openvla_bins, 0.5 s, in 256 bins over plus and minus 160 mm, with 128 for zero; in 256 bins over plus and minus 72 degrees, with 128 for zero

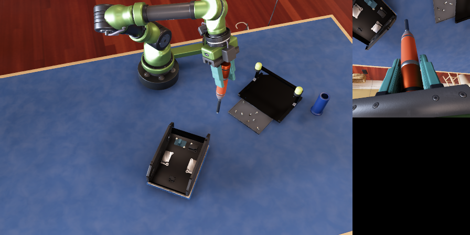R 145 -114 1016, 23 76 61, 79 -51 35, 34. Camera 1086, 0 -57 -82

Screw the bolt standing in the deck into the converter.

80 188 118 128 143 149 0
